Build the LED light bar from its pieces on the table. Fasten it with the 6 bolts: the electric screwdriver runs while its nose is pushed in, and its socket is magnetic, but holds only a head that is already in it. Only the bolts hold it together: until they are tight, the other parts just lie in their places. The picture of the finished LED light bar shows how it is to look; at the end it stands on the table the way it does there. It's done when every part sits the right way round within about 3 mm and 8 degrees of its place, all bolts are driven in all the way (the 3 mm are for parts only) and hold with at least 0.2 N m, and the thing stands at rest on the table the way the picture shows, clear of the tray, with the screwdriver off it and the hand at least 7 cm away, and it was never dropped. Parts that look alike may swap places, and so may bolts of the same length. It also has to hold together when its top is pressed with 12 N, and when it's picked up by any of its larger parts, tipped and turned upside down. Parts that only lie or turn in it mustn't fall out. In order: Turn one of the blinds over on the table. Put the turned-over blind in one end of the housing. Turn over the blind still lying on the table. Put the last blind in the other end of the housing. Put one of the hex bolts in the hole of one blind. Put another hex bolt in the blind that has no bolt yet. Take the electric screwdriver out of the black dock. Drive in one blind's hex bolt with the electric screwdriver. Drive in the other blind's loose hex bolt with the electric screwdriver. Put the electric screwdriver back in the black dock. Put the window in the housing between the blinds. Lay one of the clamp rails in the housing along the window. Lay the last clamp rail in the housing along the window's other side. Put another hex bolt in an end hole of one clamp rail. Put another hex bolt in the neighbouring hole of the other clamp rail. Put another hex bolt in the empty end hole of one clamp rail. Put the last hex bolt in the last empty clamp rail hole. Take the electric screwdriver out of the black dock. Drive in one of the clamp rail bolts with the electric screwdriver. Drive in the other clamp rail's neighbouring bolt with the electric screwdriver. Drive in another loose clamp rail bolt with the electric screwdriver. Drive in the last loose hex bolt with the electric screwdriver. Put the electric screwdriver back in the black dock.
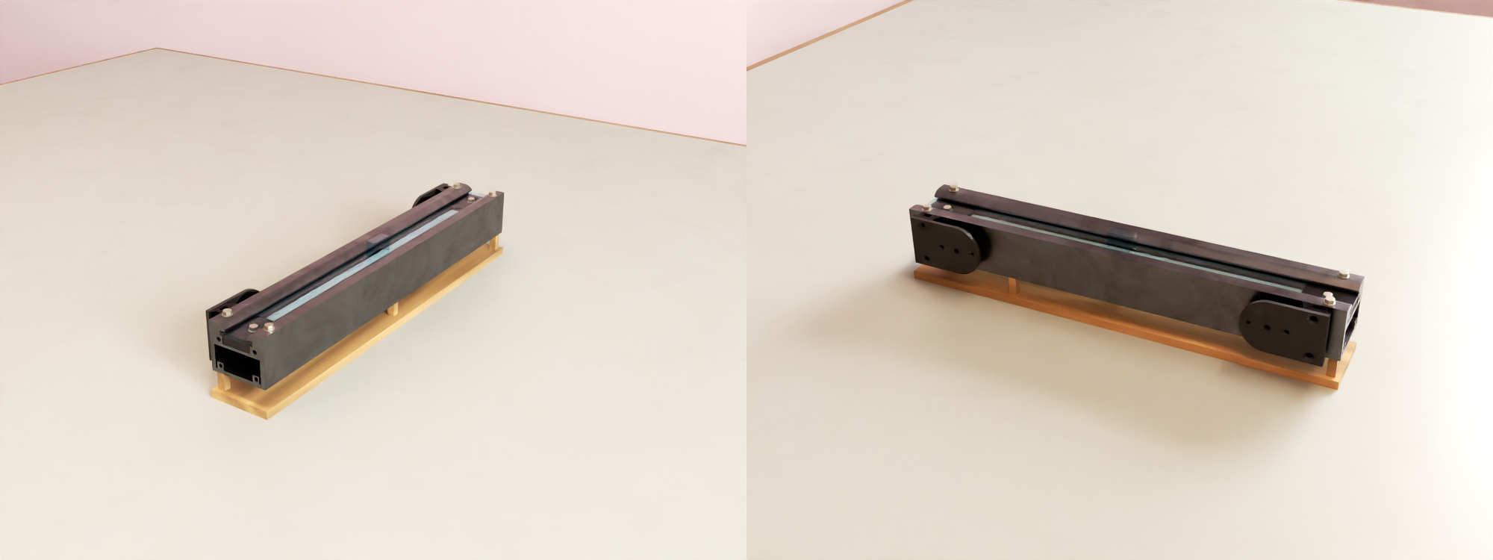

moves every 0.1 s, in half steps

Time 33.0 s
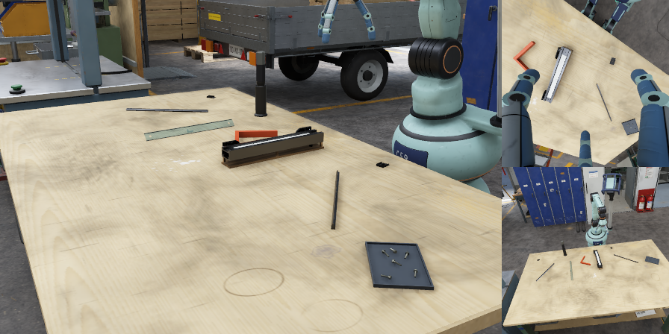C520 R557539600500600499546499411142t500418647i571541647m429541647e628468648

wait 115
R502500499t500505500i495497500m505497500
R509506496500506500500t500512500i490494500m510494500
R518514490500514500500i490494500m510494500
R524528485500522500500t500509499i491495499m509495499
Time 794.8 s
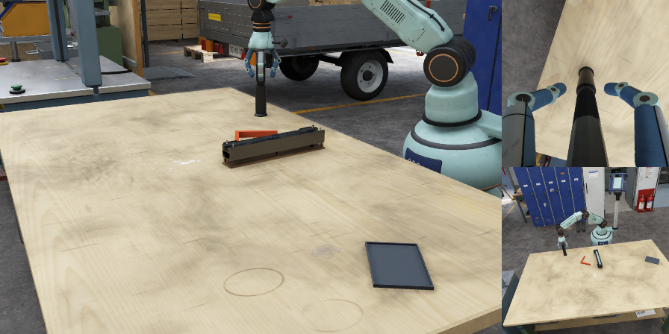C520 R509585717499600501410500457066t500459647i535520646m465520646e576502665

hold
hold
hold
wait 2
R500504500
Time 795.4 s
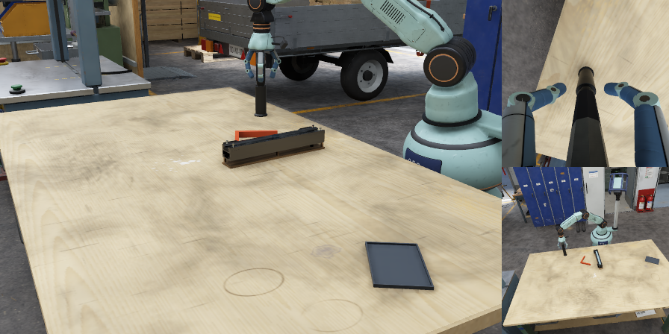C520 R509586717499600501410500457066t500459647i535520646m465520646e576502665

R500506500
R500508500
R500506500
R498506501
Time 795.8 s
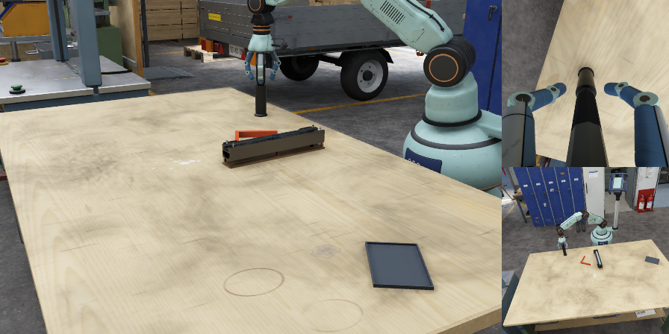C520 R509587717499600501410500457066t500459647i535520646m465520646e576502665

R498506501
R497508499
R500500500
hold
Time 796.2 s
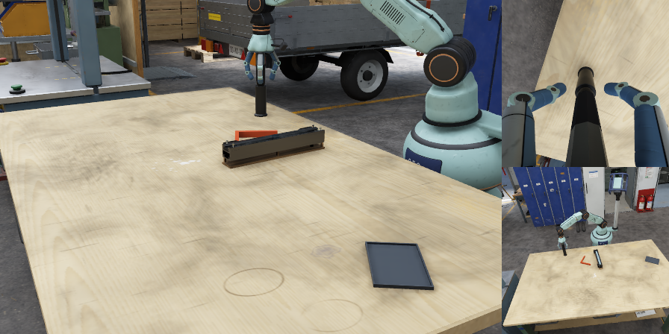C520 R509587717499600502410500457066t500459647i535520646m465520646e575502665

hold
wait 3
Rt500505500i496498500m504498500
hold
Rt500505500i496498500m504498500
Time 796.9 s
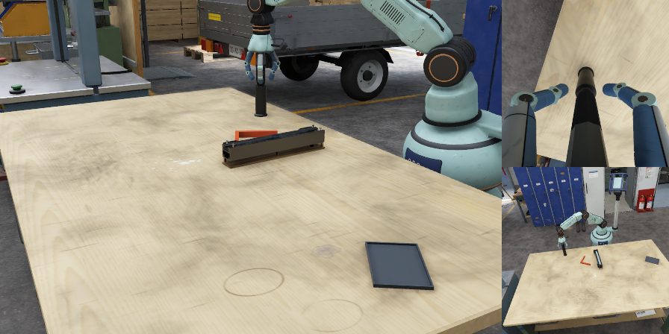C520 R509587717499600501410500457059t500463647i532519647m468519646e575502665

Rt500505500i496498500m504498500
Rt500505500i496498500m504498500
Rt500505500i496498500m504498500
Rt500505500i496498500m504498500
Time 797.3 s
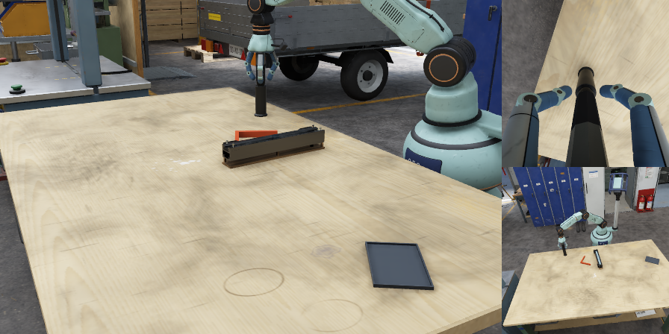C520 R509587717499600501410500457048t500469647i528516646m472516646e575502665

Rt500505500i496497500m504498500
Rt500505500i496497500m504498500
Rt500505500i496497500m504498500
Rt500505500i496498500m504497500
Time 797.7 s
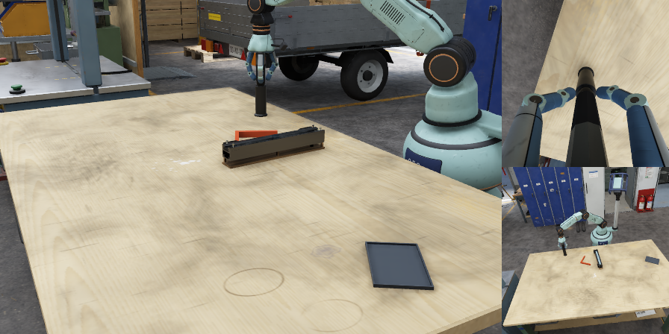C520 R509587717499600501410500457037t500475647i524513646m476514646e575502665

Rt500505500i496498500m504497500
Rt500505500i496498500m504497500
Rt500505500i496498500m504498500
Rt500503500i496498500m499500500
Rt500502499i498499499m502499499
Rt500513493i484491491m517490491
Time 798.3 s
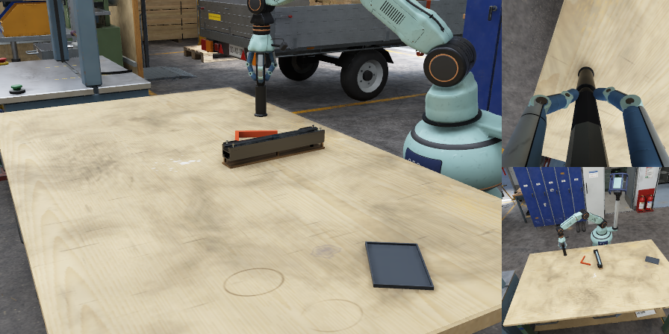C520 R509587717499600502410500457027t500481646i519511646m479512646e576502665

Rt500524486i472483480m531482480
Rt500529482i465480473m536479473
R499500498i466480474
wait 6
Ri467480475
hold
hold
hold
hold
R500498500
R499494498
R497486499
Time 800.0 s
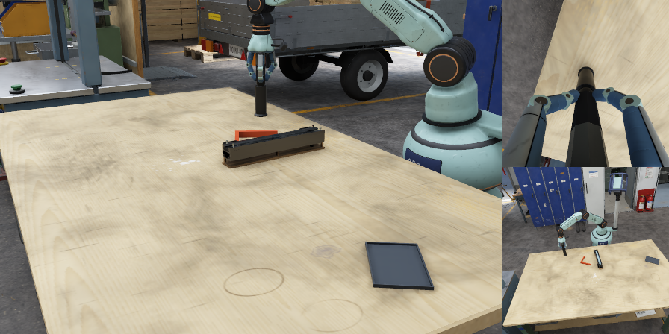C520 R508587717499600502410500457025t500482646i518511646m481511646e575502665

R498472501
R501456502
R503442501498500501500i467480474
R500432500
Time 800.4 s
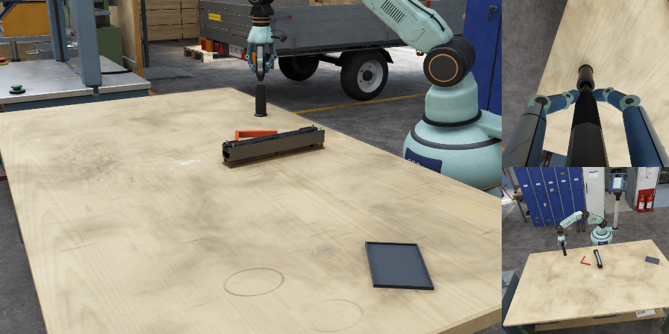C520 R508579717499600501410500457025t500482646i518510646m481511646e577501665

R498426501
R497426499
R501430497
R504438498
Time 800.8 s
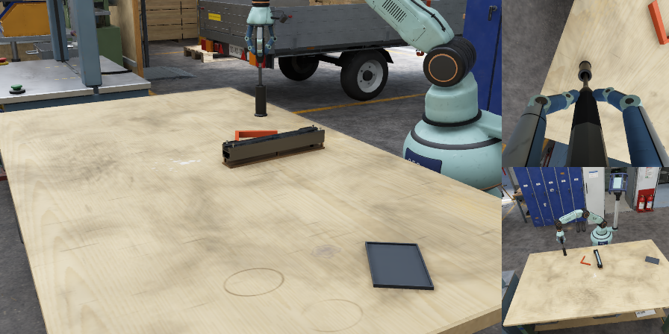C520 R508563717499600501410499457025t500482646i518510646m481511646e578499665

R504452498
R502466499
R501482497
hold
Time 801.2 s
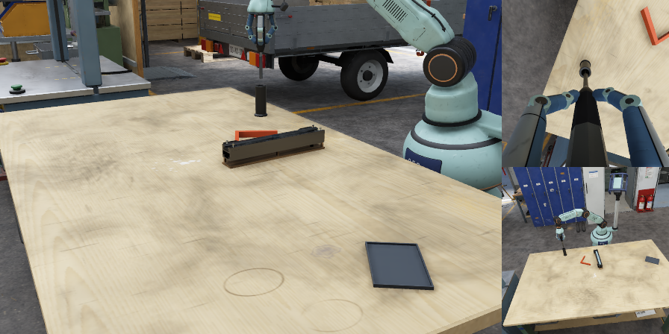C520 R509555716499600501410499457025t500482646i518510646m481511646e579499665

hold
hold
hold
hold
hold
hold
hold
hold
Rm534479474
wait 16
Ri467479474
hold
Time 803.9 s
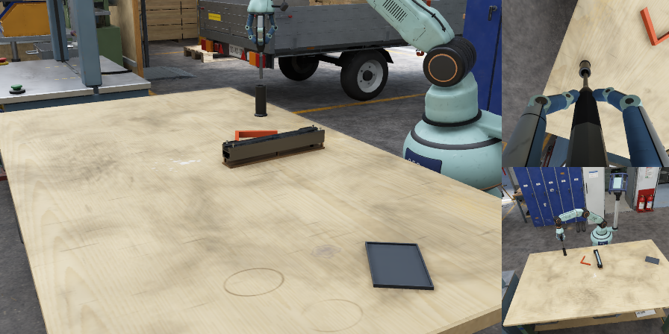C520 R509556716499600501410499457025t500482646i518510646m481511646e579499665

hold
Ri467480474
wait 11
R503498492500504500500
R507496482500508500500
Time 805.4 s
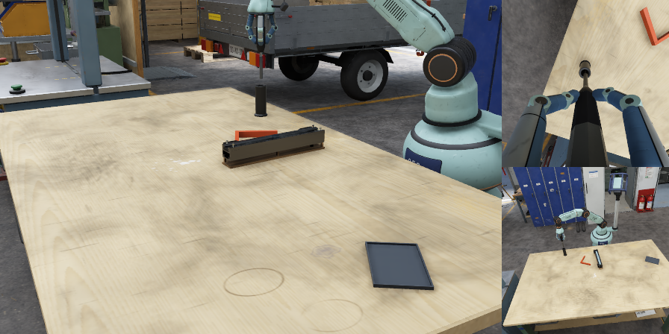C520 R509556716499600501410499457025t500482646i518510646m481511646e579498664

R514494466500512500500
R521494454500516500500
R524496440500518500500
R526500428500520500500
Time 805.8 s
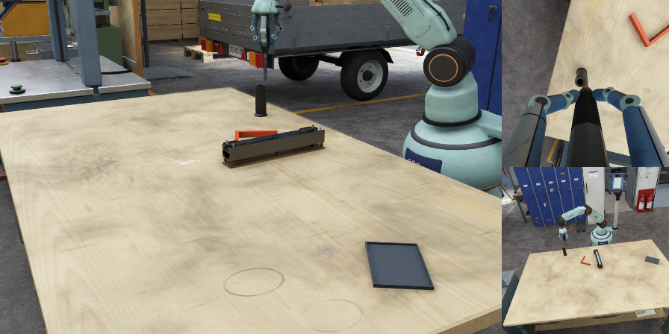C520 R512555708499600501406499467025t500482646i518510646m481511646e584490656

R531502419500520500500
R537504410500520500500
R543508403497520499500
R546512400497520499500
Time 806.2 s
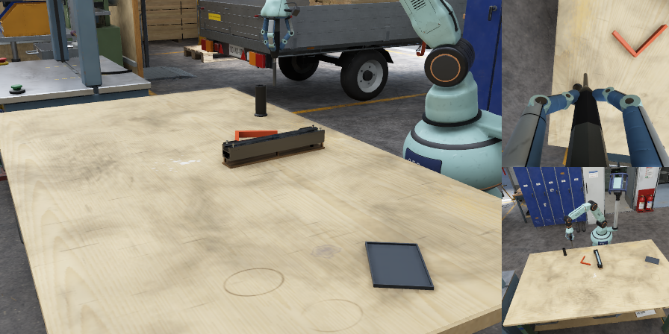C520 R521557687499600501401499484024t500482646i518510646m481511646e595480643

R545512402500520500500
R542510406500518500500m534480474
R539510405497518499500
R538512405497520499500
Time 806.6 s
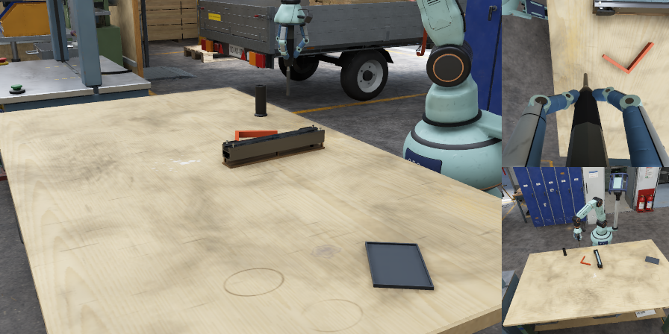C520 R530561665499600501400499498024t500482646i518510646m481510646e607474631

R536512406499520498500
R537512408499520498500m534481474
R533516414497520499500
R530520424498518501500
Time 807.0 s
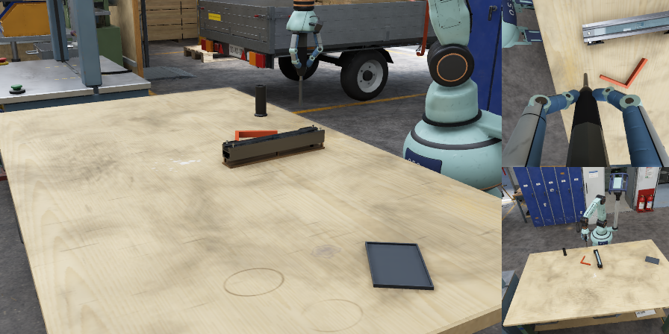C520 R538564646499600501401499514024t500482646i518510646m481510646e617471625

R526522434498518501500
R522518445497520499500
R516514461497518499500
R510512474498512501500
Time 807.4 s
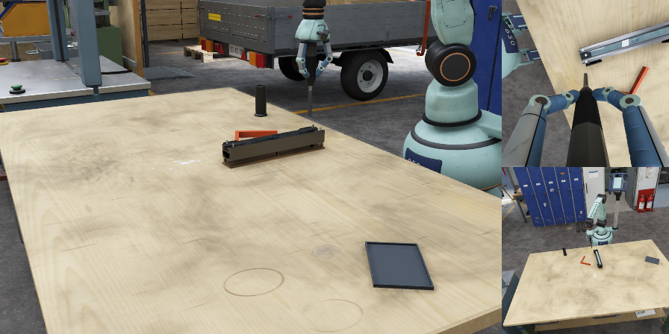C520 R543569633499600500404499528024t500482646i518510646m481510646e622470624

R505508487500508500500
R502502495
hold
hold
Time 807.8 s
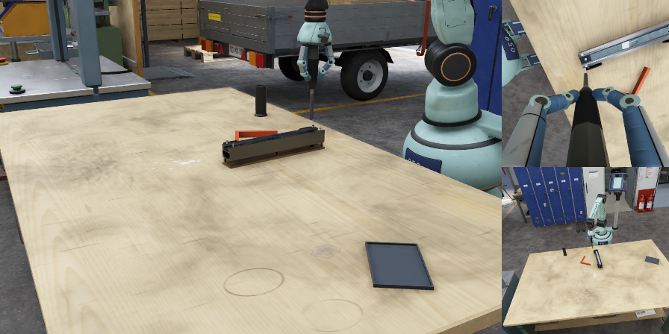C520 R544570631499600500405499531024t500482646i518510646m481510646e622469624

hold
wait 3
Rm534482475
hold
hold
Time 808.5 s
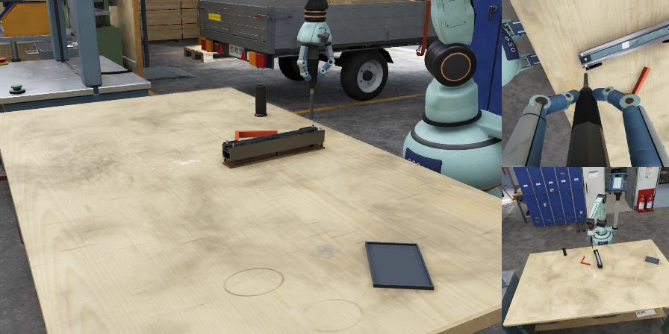C520 R544570632499600500405499531024t500482646i519510646m482510646e622469624

hold
Ri466481474
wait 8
Ri465481474
hold
hold
hold
Ri465481473
R501498497
R501500493
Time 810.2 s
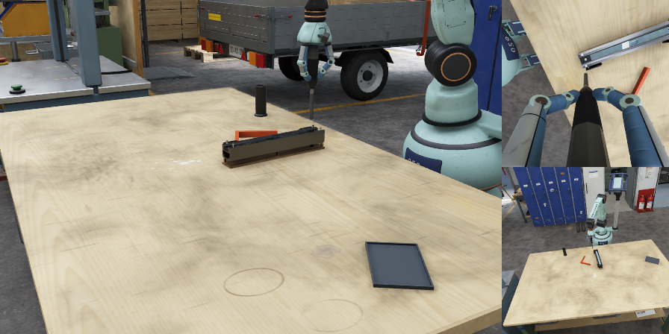C520 R544570631499600500405499531024t500482646i519510646m482511646e622469624

R503504486
R504504479501500502500
R506504478
R505504482
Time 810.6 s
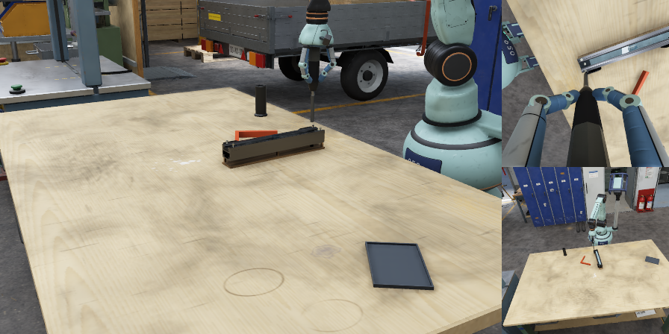C520 R545571627498600501405498531024t500482646i519510646m482510646e623469624

R503504486
hold
R499500498
R498502501i465482473
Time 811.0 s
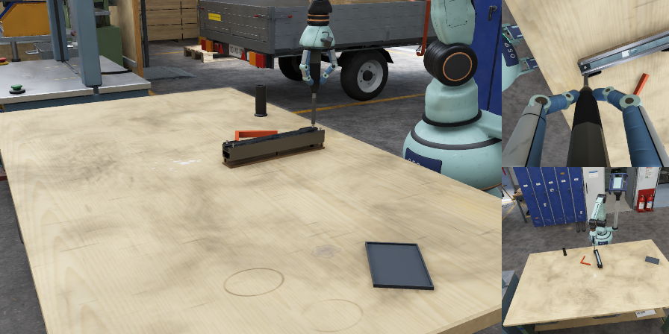C520 R545572626498600501405498531024t500482646i519510646m482510646e623469624

R500504500
R500504500
R503504501
R501506502
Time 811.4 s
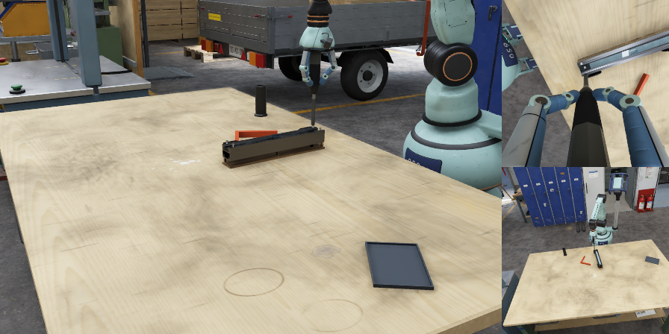C520 R545573626498600501405498531024t500482646i518510646m481510646e623469624

R500508500
R500508500
R500508500
R500510500
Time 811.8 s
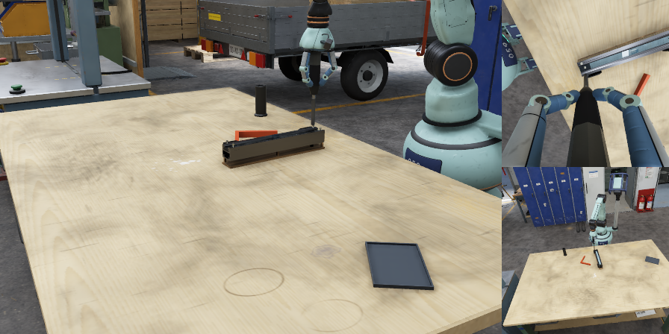C520 R545573626498600501405498531024t500482645i518510646m481510646e622469624

R500510500500500500500i465481473
R499512498
R497512499
R497514499
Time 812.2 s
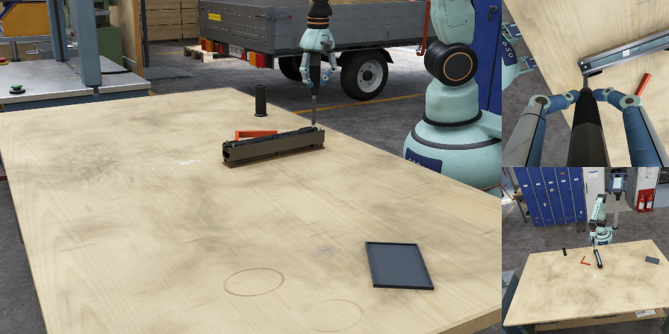C520 R545574626499600502405498531024t500482646i518510645m481510646e622470624

R497516499
Ri466481474m534481474
hold
hold
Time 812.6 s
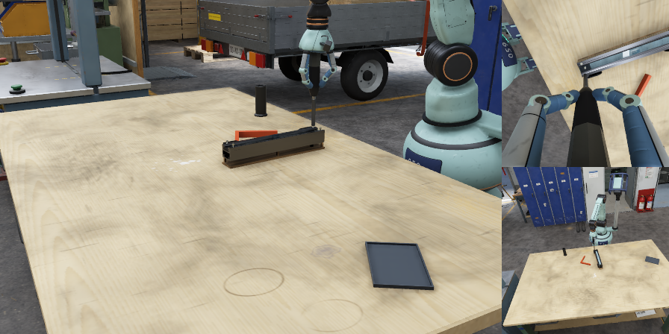C520 R545574626499600501405499531024t500482645i518510645m481510645e621470624

hold
R500510500
hold
hold
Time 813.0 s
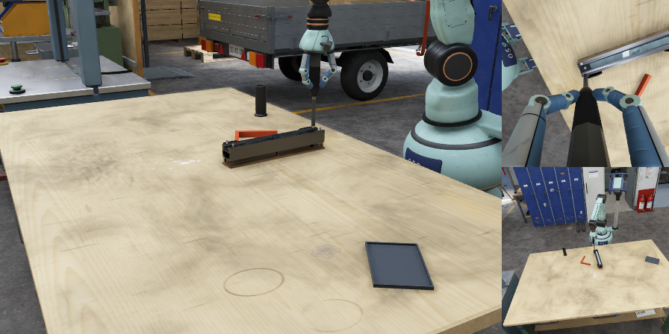C520 R545575626499600501405498531024t500482645i518510645m481510645e621470624

R500512500
R502512499
hold
hold
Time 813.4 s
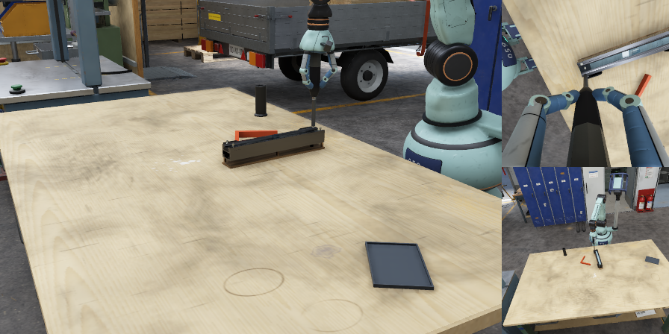C520 R545575626498600501405498531024t500482645i518510645m481510645e622470624

R500512500
hold
hold
hold
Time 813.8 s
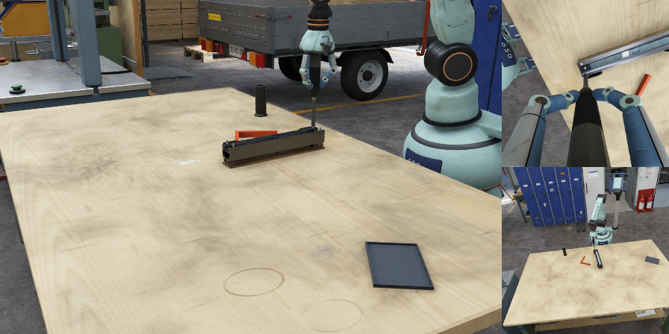C520 R545575626498600501405498531024t500482645i518510645m481510645e622470624

hold
R500512500
R500516500
R501522502m534482474
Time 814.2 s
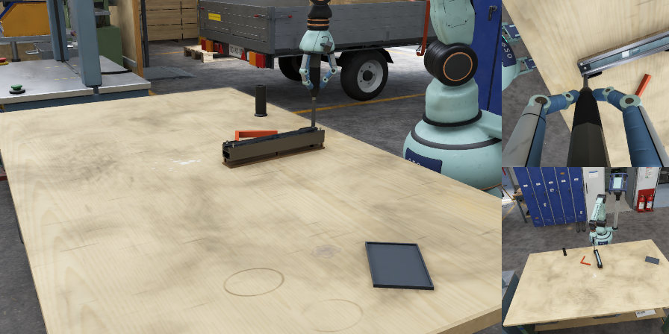C520 R545575626498600501405498531024t500482645i518510645m481510645e621470624

R501524502
R500528500
R500532500
R500534500
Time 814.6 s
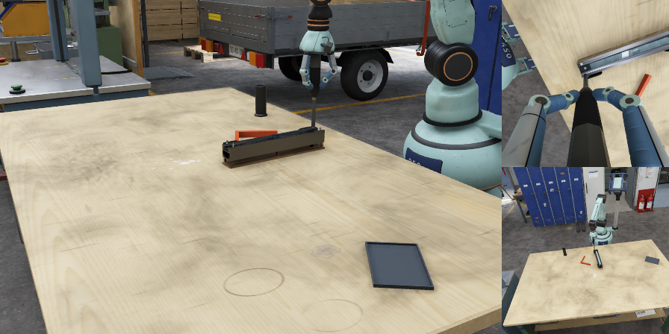C520 R545575626498600501405498531024t500482645i518510645m482510645e621470624

R500536500
R500538500
R498538501
hold
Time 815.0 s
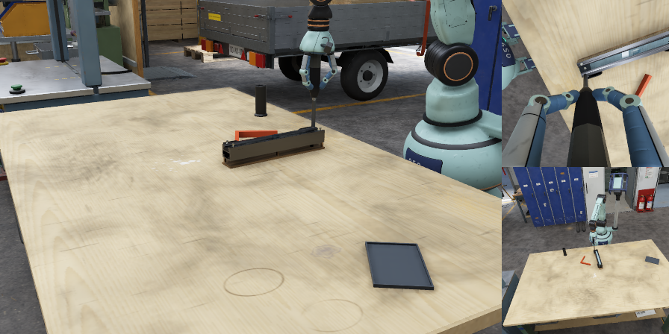C520 R545575626498600501405498531024t500482645i518510645m482510645e621470624

Rm534482475
R501538502
hold
hold
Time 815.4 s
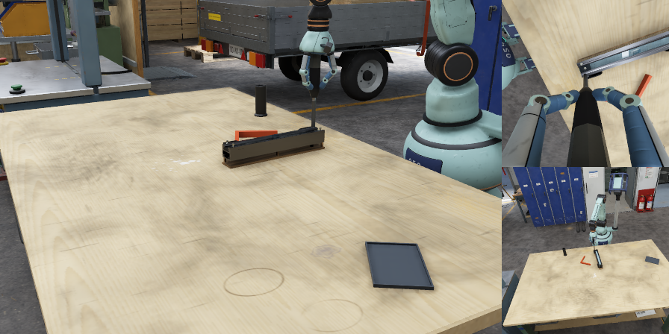C520 R545576626498600501405498531024t500482645i518510645m482510645e621470624

R500538500
hold
hold
hold
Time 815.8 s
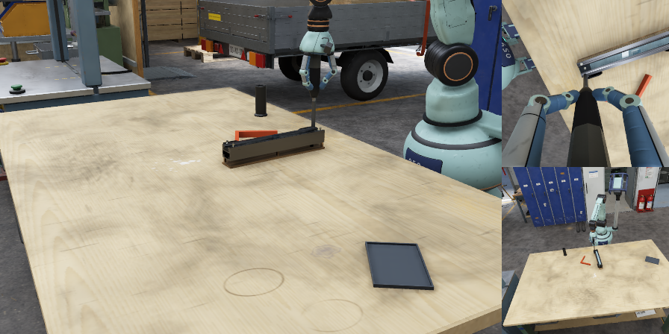C520 R545576626498600501405498531024t500482645i518510645m482510645e621470624

hold
hold
R500536500
hold
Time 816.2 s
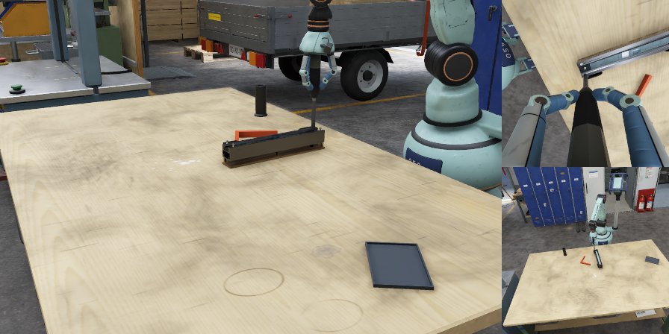C520 R545576626498600501405498531024t500482645i518510645m482510645e621470624

hold
R500536500
hold
hold
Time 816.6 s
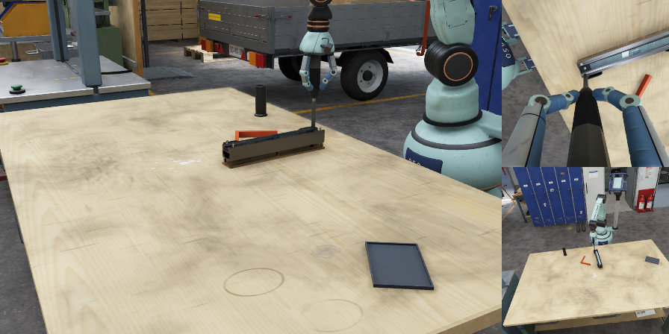C520 R545576626498600501405498531024t500482645i518510645m482510645e621470624

R500536500
hold
hold
hold
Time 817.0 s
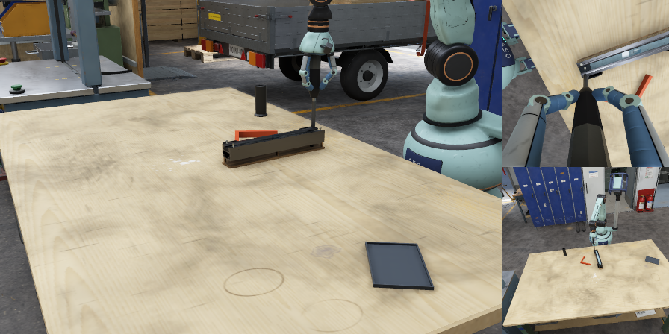C520 R545576626498600501405498531024t500482645i519509645m482511645e621470624

hold
hold
hold
R500528500
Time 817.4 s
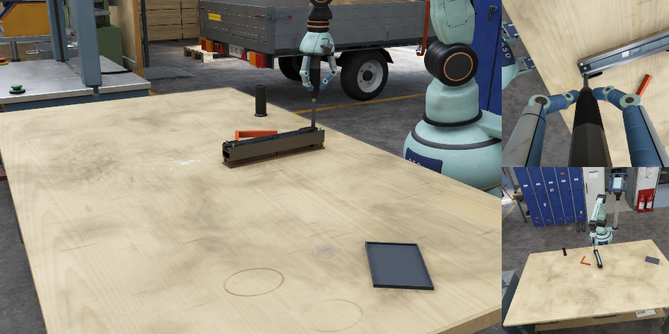C520 R545576626498600501405498531024t500482645i520509645m483511645e621470624

R502518499
R502510499500500500500
R500502500
R500496500
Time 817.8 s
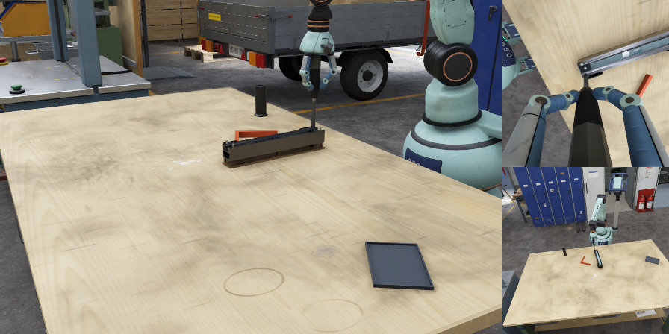C520 R545576626498600501405498531024t500482645i520509645m483511645e621470624

R500494500
R499496498
R499496498
R508498488509500505500
